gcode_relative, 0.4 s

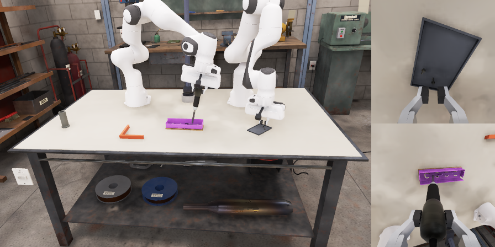R 443 114 224, -2 -21 -98, -7 -97 22, 35. L 420 456 36, 0 0 -100, -44 -90 0, 14. Camera 1770 240 674, -89 -14 -43, -13 99 -5

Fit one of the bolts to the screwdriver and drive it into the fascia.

T1 G91 G1 X1.5 Y-1.1 Z-1.7 A0.0 B0.0 C0.0 S0.3
